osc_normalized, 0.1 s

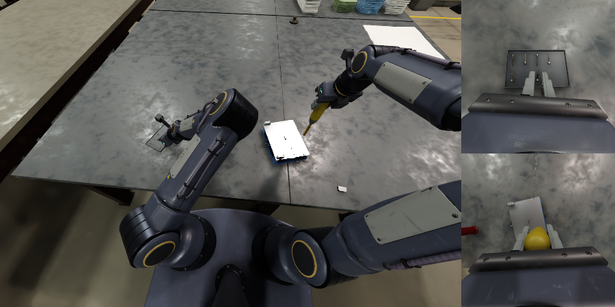R 521 -258 263, 38 7 -92, 16 -99 -1, 34. L 491 366 29, 33 63 -71, 88 -47 -1, 13. Base. Camera 40 6 691, 51 6 -86, 11 -99 0

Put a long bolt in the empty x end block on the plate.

[0.000, 0.000, 0.000, 0.000, 0.000, 0.000, 0.99, 0.000, -0.001, -0.014, 0.000, 0.000, 0.000, 0.76, 0.000, 0.000, 0.000]
